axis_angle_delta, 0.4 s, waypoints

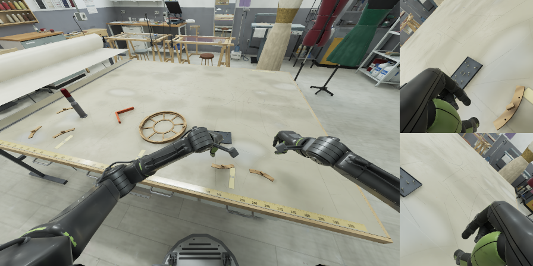R 470 -337 902, 21 -1 -98, 98 -5 21, 10, tips 15 29 124, 15 64 125, 7 44 74, -10 40 66, -21 39 59. L 469 -70 879, 6 -3 -100, -89 45 -7, 11, tips 15 -28 124, 15 -65 126, 6 -43 75, -10 -40 66, -21 -39 60. Base. Head 0 45. Camera 103 -3 1365, 71 0 -71, 0 -100 0

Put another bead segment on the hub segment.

right position: 0.0 -0.1 0.0; rotation: -0.95 0.22 0.24 0.1; gripper: 0.9; thumb: 0.0 0.0 0.0; index: 0.0 0.0 0.0; middle: 0.0 0.0 0.0; ring: 0.0 0.0 0.0; little: 0.0 0.0 0.0
left position: -0.7 -5.2 -6.3; rotation: 0.32 0.63 -0.71 5.5; gripper: 1.0; thumb: 0.0 -0.1 0.0; index: 0.0 0.0 0.0; middle: 0.0 0.0 0.0; ring: 0.0 0.0 0.0; little: 0.0 0.0 0.0
base: 0.0 0.0 0.0
